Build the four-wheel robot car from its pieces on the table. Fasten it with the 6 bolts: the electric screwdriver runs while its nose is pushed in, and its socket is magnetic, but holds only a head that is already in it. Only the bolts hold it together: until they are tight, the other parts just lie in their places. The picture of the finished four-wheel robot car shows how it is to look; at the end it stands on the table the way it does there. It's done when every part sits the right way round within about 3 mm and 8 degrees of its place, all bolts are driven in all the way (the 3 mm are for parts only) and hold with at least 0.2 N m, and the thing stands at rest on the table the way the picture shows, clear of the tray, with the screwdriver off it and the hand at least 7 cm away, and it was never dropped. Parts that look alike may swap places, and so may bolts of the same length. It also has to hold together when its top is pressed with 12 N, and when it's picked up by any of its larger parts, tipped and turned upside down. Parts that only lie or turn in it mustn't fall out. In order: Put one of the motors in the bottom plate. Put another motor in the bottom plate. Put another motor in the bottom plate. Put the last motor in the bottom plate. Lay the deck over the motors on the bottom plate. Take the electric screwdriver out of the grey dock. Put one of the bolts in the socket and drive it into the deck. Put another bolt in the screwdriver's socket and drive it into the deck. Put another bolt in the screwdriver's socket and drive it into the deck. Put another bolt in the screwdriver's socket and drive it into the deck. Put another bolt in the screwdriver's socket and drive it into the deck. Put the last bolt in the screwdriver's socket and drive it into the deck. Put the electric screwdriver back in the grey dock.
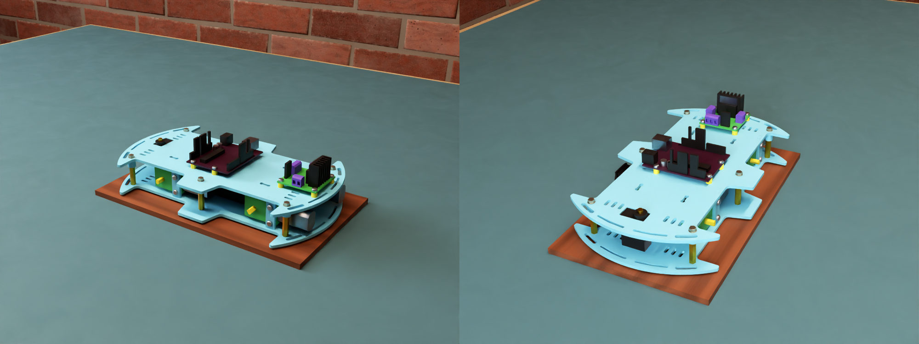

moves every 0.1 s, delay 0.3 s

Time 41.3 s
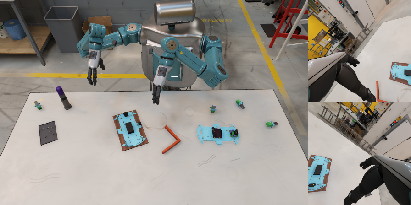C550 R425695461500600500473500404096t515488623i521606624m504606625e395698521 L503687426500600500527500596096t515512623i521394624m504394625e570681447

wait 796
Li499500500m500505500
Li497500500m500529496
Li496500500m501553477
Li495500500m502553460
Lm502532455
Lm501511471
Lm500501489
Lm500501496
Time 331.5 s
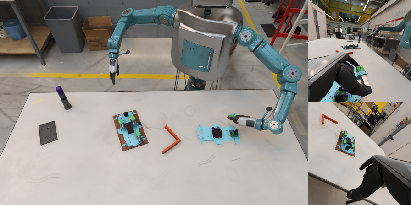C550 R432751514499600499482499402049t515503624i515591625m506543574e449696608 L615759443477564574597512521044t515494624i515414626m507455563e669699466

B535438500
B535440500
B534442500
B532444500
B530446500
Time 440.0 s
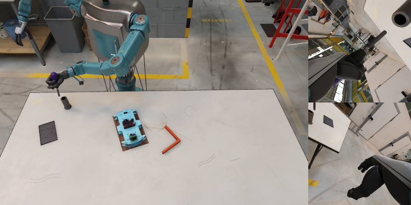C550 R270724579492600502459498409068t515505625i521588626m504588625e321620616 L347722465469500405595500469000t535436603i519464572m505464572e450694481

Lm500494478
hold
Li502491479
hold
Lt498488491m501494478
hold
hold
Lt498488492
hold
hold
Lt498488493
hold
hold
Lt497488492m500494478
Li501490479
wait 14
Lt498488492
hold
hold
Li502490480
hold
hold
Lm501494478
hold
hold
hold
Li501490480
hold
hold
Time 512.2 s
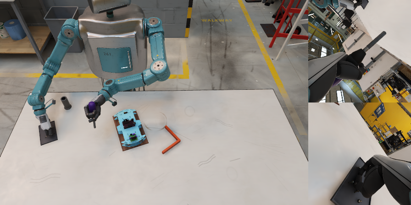C550 R339784429491599494543498410000t518540604i519555605m507544567e330734524 L423717406519500402598500519000t536436603i520465572m505465571e505692468

Rt499501500i500498500m500501499
R500503501t500503499i500498499
Rt500504498i500497499
hold
hold
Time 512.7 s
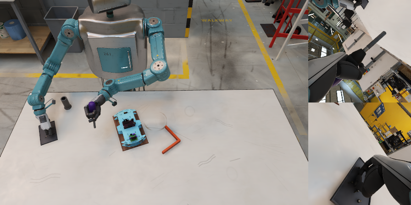C550 R339784429491599494543498410000t518540605i519554606m507544563e330734524 L423717406519500402598500519000t536436603i520465572m505465571e505692468

Rm500500499
hold
Rt501504498
hold
hold
hold
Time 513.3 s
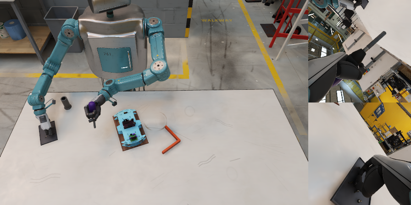C550 R339784429491599493543498410000t518540605i519554606m507545562e330734524 L423717406519500402598500519000t536436603i520465572m505465571e505692468

hold
R499501501 Lm501493481
hold
R499500500
R500498500t500504498i501496499
R500496500
R500493500
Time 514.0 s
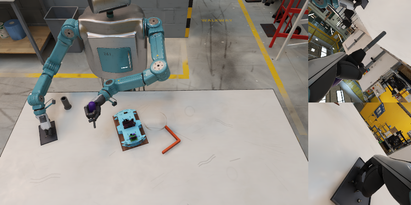C550 R339784429491599493543498410000t518541605i519554606m507545562e329734524 L423717406519500402598500519000t536436603i520465572m506465571e505692468

R500490500t500505498
R500487500
R500485500
R500484500 Lm500493480
R500485499i500496497 Li501489483
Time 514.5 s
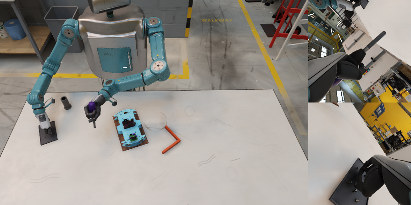C550 R339781429491599494543498410000t518541605i520554607m507545562e329733524 L423717406519500402598500519000t536436603i520465572m506465571e505692468

R500488500
R500493500
hold
hold
hold
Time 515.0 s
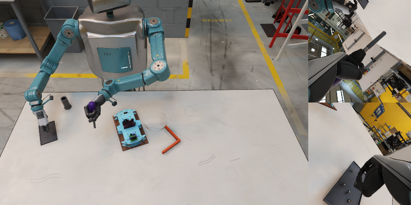C550 R339774429491599494543498410000t518541606i519554607m507545562e327731524 L423717406519500402598500519000t536436603i519464572m505465571e505692468

Rt501504497
R507495502497500503500 L499498508502506499500i502489482
R515487504494500507500 L498497516503514497500
R521482505493501510500 L498497521503518496500
R522482505493501511500 L497497521503519496500
R521484505493501510500 L495497521504519496500e521483502
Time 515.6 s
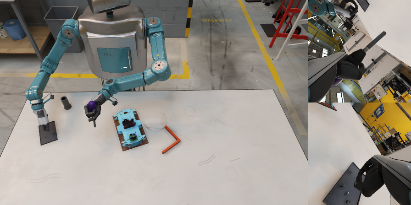C550 R340772429488599491543497410000t518541605i519554607m507545562e326732524 L422717408513501401599498513000t536436603i519465572m505465571e507691468

R521484504492501510500 L496496521504519496500
R521484504492500510500 L496495521504520496500
R520484505492500510500 L496494520504520496500
R520486505492499510500 L496494519504519496500
R520488505491499509500 L497496519504517496500
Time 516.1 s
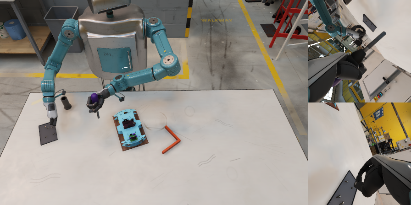C550 R350763431471593479542493410000t518541605i519554607m507545562e330735529 L419715418483506402598492483000t536436603i520465572m505465571e518684470

R520489504491498509500 L498497513503512498500
R520490505490497508500 L499498505501505499500
R520491505490496507500
R520492505490496507500 L500500500
R519493505490495507500
